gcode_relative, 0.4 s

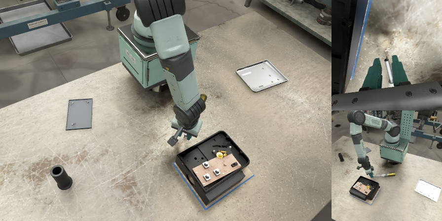R 339 -99 43, -11 19 -98, -85 -52 -1, 24. Camera 662 -489 829, -46 40 -80, 57 82 8

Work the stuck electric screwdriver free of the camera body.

G91 G1 X2.8 Y-5.0 Z-4.5 A-9.8 B-5.8 C0.5 S24.2
